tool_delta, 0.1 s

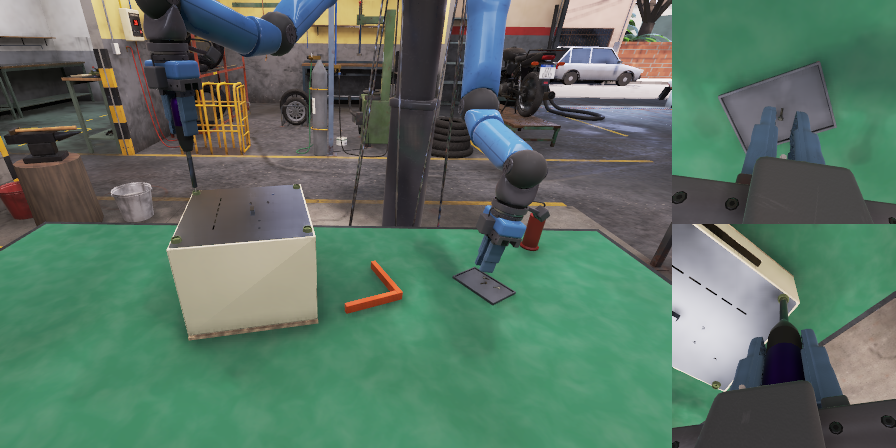R -305 149 701, 0 100 0, -86 0 51, 31. L 340 432 643, -15 99 -1, -2 1 100, 16. Base. Camera 492, 0 46 89, 100 -1 0

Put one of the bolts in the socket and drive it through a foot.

R500500502500500500490 L500500500 B500500500
